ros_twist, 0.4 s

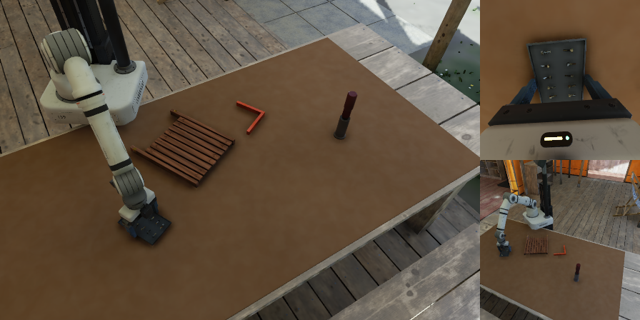R 554 332 781, 0 0 -100, -87 50 0, 96. Base. Camera 1133 662 1849, -62 -2 -78, -4 100 1

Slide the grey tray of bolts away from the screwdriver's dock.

twist: {linear: {x: 0.005, y: -0.118, z: -0.002}, angular: {x: 0.01, y: 0.00, z: -0.34}}
gripper: {position: 0.087}
cmd_vel: {linear: {x: 0.000, y: 0.000}, angular: {z: 0.000}}
